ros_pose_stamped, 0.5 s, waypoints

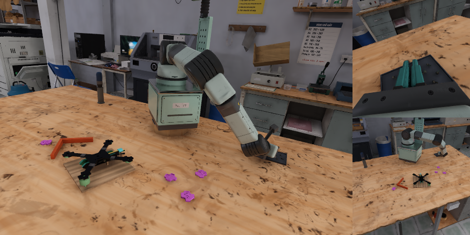R -374 323 785, -81 -43 -39, -47 88 0, 9. Camera 286 953 1220, -29 -88 -37, -96 29 7
pose: {position: {x: -0.3737, y: 0.3228, z: 0.7853}, orientation: {x: 0.202, y: -0.809, z: 0.133, w: 0.536}}
gripper: {position: 0.0088}

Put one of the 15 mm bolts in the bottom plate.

pose: {position: {x: -0.3734, y: 0.3225, z: 0.7794}, orientation: {x: 0.202, y: -0.809, z: 0.133, w: 0.536}}
gripper: {position: 0.0094}
